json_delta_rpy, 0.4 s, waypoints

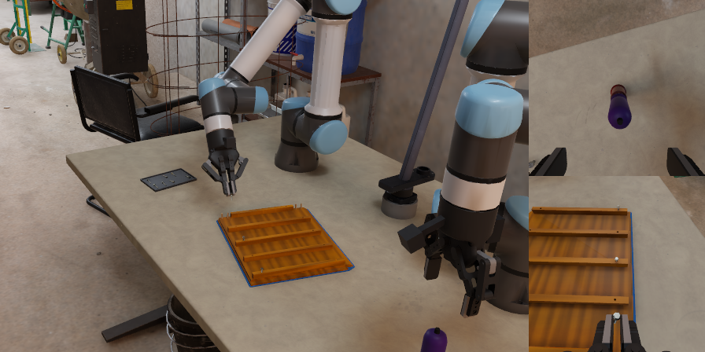R 465 -181 874, 14 61 -78, 97 -23 0, 6. L 543 581 1057, 1 0 -100, -26 -97 0, 85. Camera 1157 989 1547, -51 -75 -43, -83 55 4

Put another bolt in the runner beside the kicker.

{"right": {"position": {"x": 2.4, "y": 32.8, "z": -16.1}, "rotation": {"roll": 8.5, "pitch": -1.9, "yaw": -1.7}, "grip": 0.06}, "left": {"position": {"x": -0.1, "y": 0.1, "z": -0.1}, "rotation": {"roll": -0.1, "pitch": 0.3, "yaw": 0.0}}}
